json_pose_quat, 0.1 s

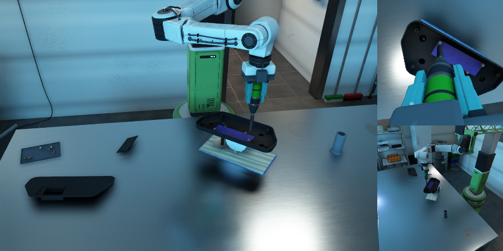R 787 3 301, 0 0 -100, -1 -100 0, 36. Base. Camera 1739 -352 844, -83 12 -55, 14 99 0
{"arm": {"position": [0.787, 0.003, 0.301], "rotation": [0.000, 1.000, -0.005, 0.000], "gripper": 0.036}, "base": [0.000, 0.000, 0.000]}

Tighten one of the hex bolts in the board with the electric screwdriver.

{"arm": {"position": [0.787, -0.001, 0.293], "rotation": [0.001, 1.000, -0.005, 0.000], "gripper": 0.000}}
